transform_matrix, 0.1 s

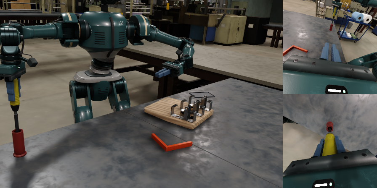R 507 -527 1002, 0 -1 -100, 87 -50 1, 32. L 419 141 1003, 17 -96 -23, -99 -17 0, 10. Base. Camera 1526 -582 1353, -82 47 -33, 48 88 5
right matrix: 0.502 0.865 0.001 0.507 0.865 -0.502 -0.013 -0.527 -0.011 0.007 -1.000 1.002; gripper: 0.032
left matrix: 0.038 -0.985 0.167 0.419 -0.223 -0.172 -0.959 0.141 0.974 -0.001 -0.227 1.003; gripper: 0.010
base: 0.000 0.000 0.000

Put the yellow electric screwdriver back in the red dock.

right matrix: 0.501 0.865 0.001 0.507 0.865 -0.501 -0.013 -0.527 -0.011 0.007 -1.000 0.970; gripper: 0.000
left matrix: 0.038 -0.985 0.167 0.419 -0.223 -0.172 -0.960 0.141 0.974 -0.001 -0.227 1.003
